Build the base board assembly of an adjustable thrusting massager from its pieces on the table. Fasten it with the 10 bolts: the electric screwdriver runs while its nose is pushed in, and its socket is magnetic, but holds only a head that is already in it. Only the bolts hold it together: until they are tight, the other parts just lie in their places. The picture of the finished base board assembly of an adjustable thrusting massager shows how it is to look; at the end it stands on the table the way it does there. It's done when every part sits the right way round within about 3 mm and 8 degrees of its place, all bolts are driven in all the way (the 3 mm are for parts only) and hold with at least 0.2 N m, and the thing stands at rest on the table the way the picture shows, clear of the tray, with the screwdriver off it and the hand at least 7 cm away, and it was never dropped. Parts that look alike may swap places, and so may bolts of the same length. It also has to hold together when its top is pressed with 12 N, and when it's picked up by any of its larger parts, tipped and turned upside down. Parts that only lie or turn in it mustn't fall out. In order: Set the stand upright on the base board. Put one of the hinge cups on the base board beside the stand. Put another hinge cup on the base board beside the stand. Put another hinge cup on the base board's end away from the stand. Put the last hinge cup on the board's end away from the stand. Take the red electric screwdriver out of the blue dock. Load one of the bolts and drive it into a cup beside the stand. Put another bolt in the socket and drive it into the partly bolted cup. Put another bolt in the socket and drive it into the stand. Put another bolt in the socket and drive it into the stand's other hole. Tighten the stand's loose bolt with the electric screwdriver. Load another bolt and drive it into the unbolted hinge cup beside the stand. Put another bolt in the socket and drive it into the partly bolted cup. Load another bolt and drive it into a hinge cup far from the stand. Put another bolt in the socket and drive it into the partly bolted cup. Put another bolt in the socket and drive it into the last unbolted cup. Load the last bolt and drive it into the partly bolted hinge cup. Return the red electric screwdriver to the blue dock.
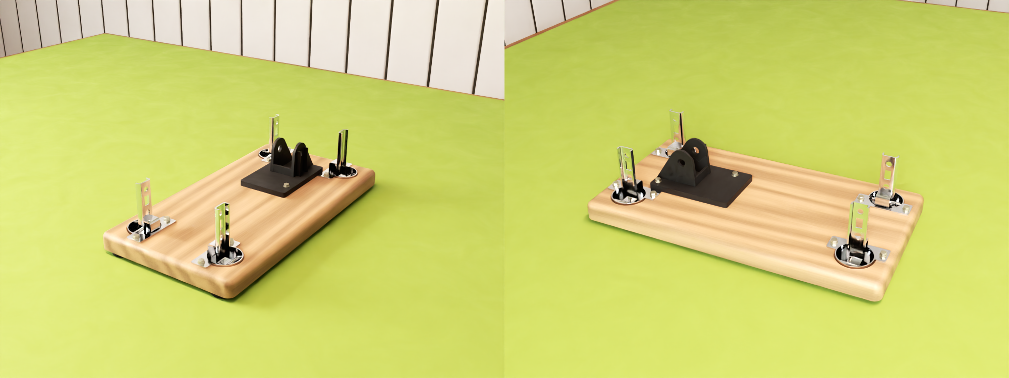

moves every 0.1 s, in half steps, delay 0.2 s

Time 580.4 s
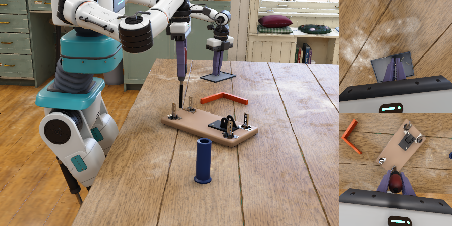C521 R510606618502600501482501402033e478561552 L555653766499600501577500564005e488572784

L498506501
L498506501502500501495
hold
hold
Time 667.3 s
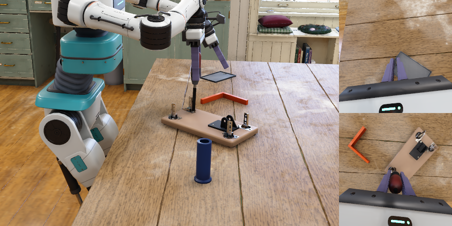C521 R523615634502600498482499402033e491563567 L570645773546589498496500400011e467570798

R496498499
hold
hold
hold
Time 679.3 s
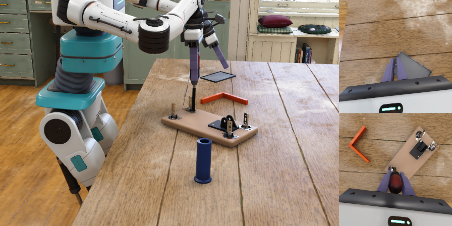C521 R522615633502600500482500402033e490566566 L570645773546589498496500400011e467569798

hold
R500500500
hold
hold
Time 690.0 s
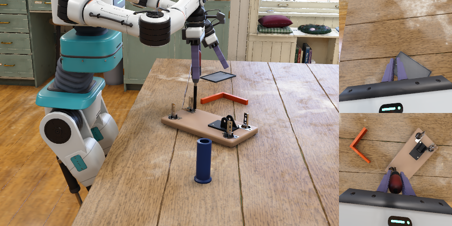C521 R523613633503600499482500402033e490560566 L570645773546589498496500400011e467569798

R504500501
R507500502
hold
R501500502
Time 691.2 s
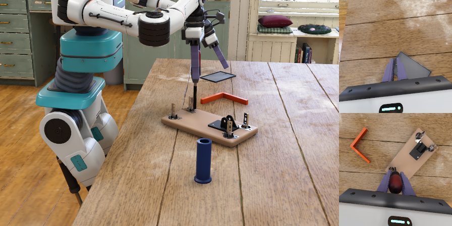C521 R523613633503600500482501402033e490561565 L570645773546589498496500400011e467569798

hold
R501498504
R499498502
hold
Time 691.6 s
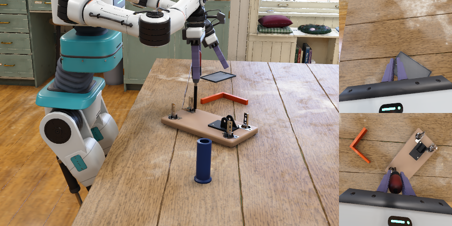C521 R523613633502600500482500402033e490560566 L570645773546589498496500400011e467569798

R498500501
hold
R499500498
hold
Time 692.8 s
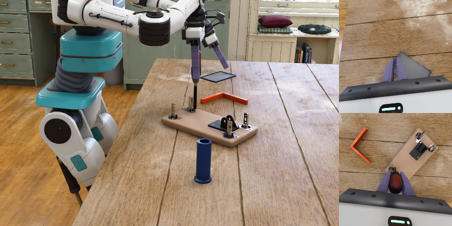C521 R523613633503600500482500402033e490561565 L570645773546589498496500400011e467569798

hold
hold
hold
R499500502
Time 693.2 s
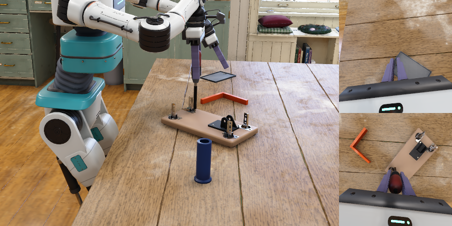C521 R523613633503600500482500402033e490565566 L570645773546589498496500400011e467569798

R497498503
R496500501
R498500499502500499500
hold
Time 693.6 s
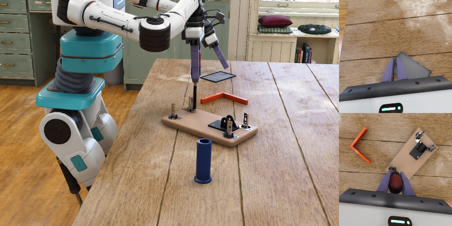C521 R523613634503600500482500402033e490564567 L570645773546589498496500400011e467569798

R499498498
R502500499
hold
R502498501
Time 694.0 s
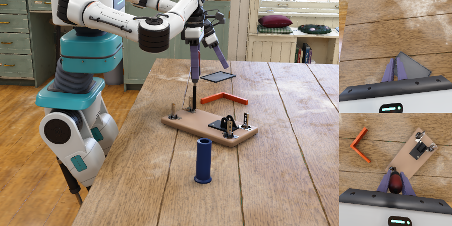C521 R523613633503600500482501402033e490565566 L570645773546589498496500400011e467569798

R503498503
R502500501
hold
R500500500
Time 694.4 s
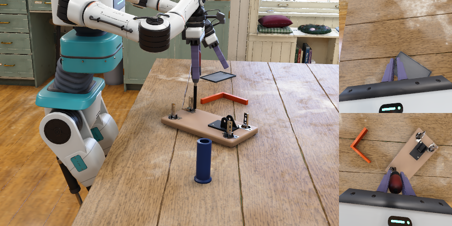C521 R523613633503600500482501402033e490565566 L570645773545589498496500400011e467569798

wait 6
R500498500
R500496500
R500492500e501482498
R502488499
R502488499e501478498
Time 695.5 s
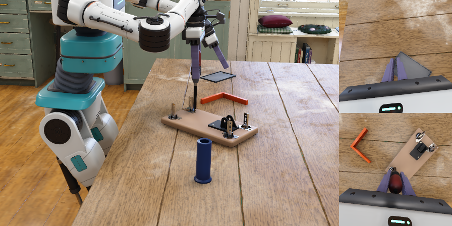C521 R523613634503600500482501402033e490565566 L570645773545589498496500400011e467569798

R500492500
Re501488498
Le502502499
hold
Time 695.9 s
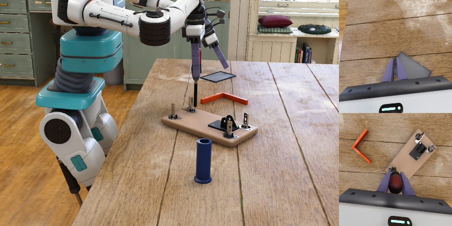C521 R523611634503600500482501402033e491560566 L570645773545589498496500400011e467569798

hold
hold
hold
hold
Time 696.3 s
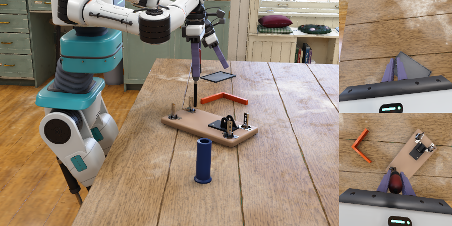C521 R523611633503600500482501402033e490559565 L570645773545589498496500400011e467569798

hold
hold
hold
hold
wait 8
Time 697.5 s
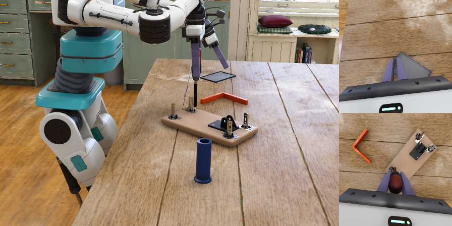C521 R523611633503600500482501402033e490559565 L570645773545589498496500400011e467569798

hold
hold
hold
hold
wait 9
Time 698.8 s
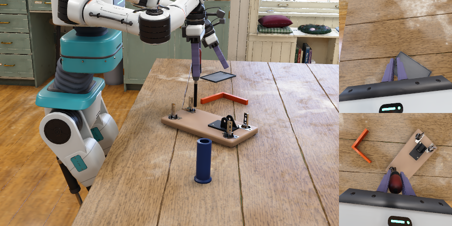C521 R523611633503600500482501402033e490559565 L570645773545589498496500400011e467569798

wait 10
R498500501
R496506499
R498508499498502501500
R502506499
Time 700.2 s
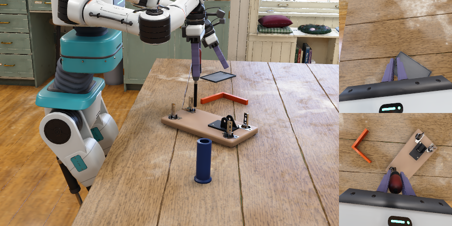C521 R523611634503600500482501402033e490559565 L570645773545589498496500400011e467569798

R502502501
R499502504
hold
R494500502
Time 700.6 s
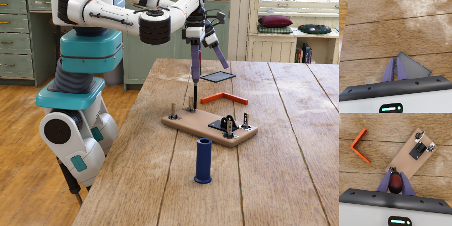C521 R523613633503600499481500402033e491559566 L570645773545589498496500400011e467569798

hold
R497500497
R498500494
R501500496
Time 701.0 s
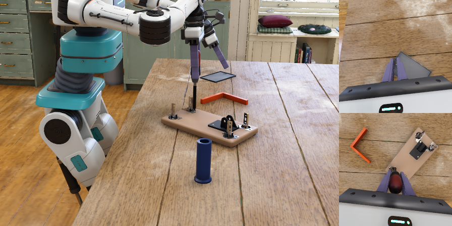C521 R523613634503600499481500402033e491560566 L570645773546589498496500400011e467569798

R503500497
R504500499
R504498501
R501498504
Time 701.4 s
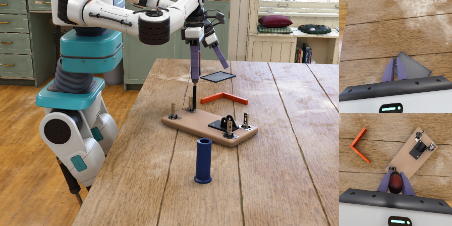C521 R523613633502600500481500402033e490560565 L570645773546589498496500400011e467569798

R499500504
R497500503
hold
R498498499
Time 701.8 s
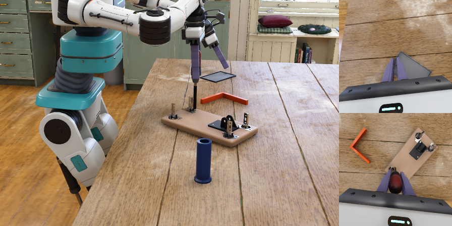C521 R523613634503600499481500402033e491560566 L570645773546589498496500400011e467569798

R497500497
R501500498
hold
hold
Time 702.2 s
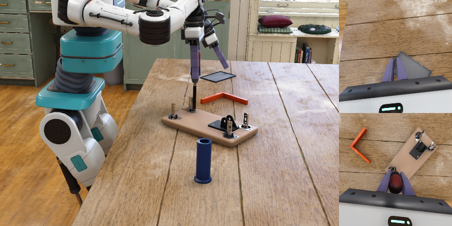C521 R523613633503600500481500402033e490560565 L570645773546589498496500400011e467569798

R502498499
R502500501
hold
R504498501
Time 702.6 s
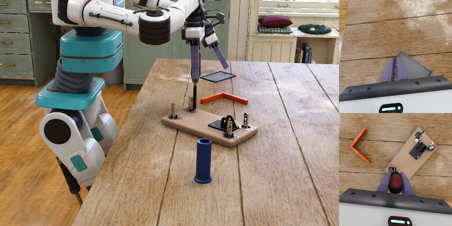C521 R523613633502600500481500402033e490560565 L570645773546589498496500400011e467569798

R504500501
R501500504
R497498505
R495500503
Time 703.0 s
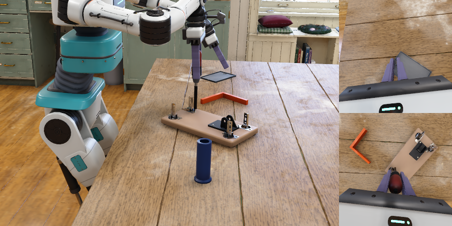C521 R524613633502600499481500402033e491560566 L570645773546589498496500400011e467569798

R496500499
R497500495
hold
R501500496
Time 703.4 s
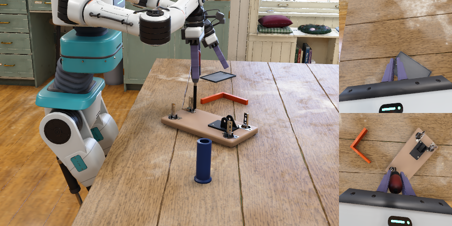C521 R523613634503600500481500402033e491560566 L570645773546589498496500400011e467569798

R503500497
R504500499
R505498503
R503498503
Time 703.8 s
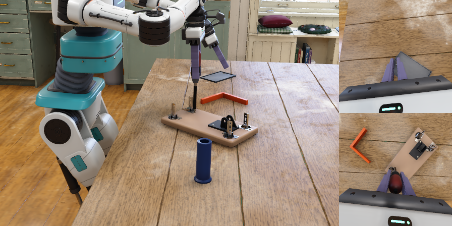C521 R523613633502600500481500402033e490560565 L570645773546589498496500400011e467569798

R499500504
R497500503
R496500501
R498500499
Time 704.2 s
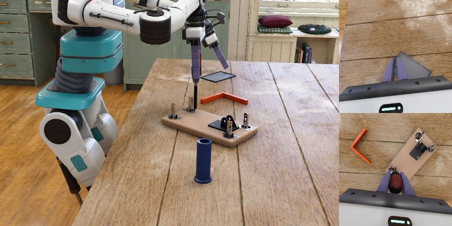C521 R523613634503600499481500402033e491560566 L570645773546589498496500400011e467569798

R497500497
R499500496
R501500498
R502500499
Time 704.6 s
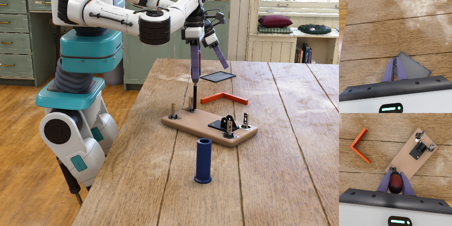C521 R523613633503600500481500402033e490560565 L570645773546589498496500400011e467569798

R502500501
hold
R501498502
hold
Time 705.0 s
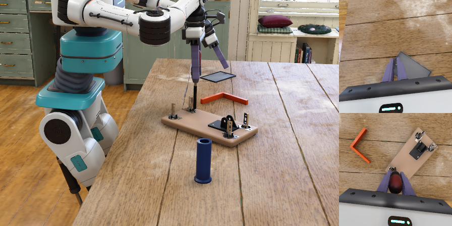C521 R523613634502600500481500402033e491560566 L570645773546589498496500400011e467569798

hold
R500500500
hold
hold
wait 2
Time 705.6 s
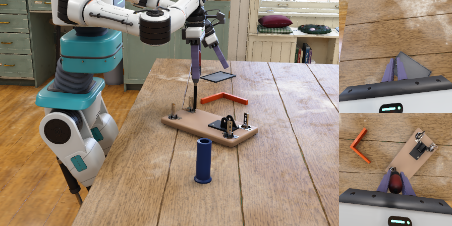C521 R523613634503600500481500402033e491560566 L570645773546589498496500400011e467569798

hold
Re498542509
hold
R499500498500498500500
R498500499
R498500499500498500500
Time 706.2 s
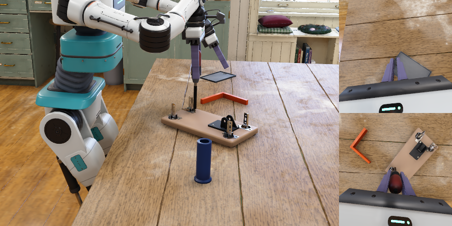C521 R523613634503600500481500402033e490565567 L570645773546589498496500400011e467569798

R496500501
hold
R496500501
R498500499
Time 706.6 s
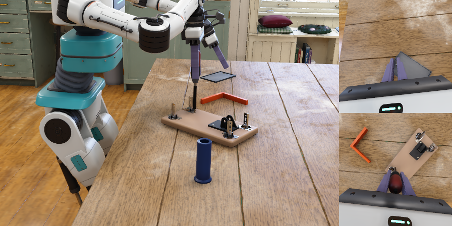C521 R523613633503600500482500402033e490565566 L570645773545589498496500400011e467569798

hold
hold
R502498499
hold
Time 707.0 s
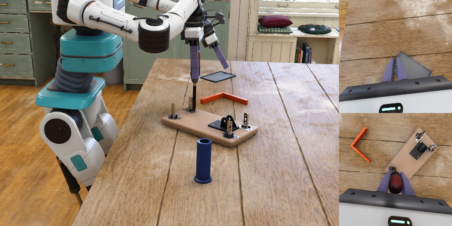C521 R522613633503600500483501402033e490565566 L570645773546589498496500400011e467569798

R502500501
hold
R502498501
hold
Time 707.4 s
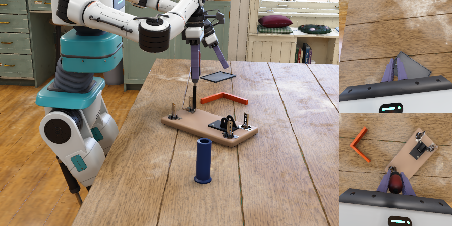C521 R523613633502600500483500402033e490565566 L570645773546589498496500400011e467569798

hold
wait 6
R500496500
R500494500e501488498
R498492501
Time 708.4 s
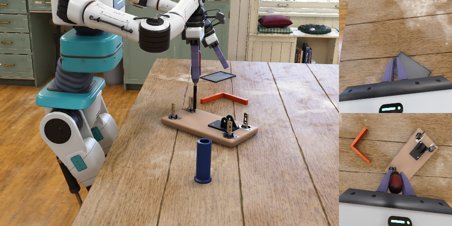C521 R523613633503600500483500402033e490565567 L570645773546589498496500400011e467569798

R500490500e501480496
R500490500
R500494500e501482498
hold
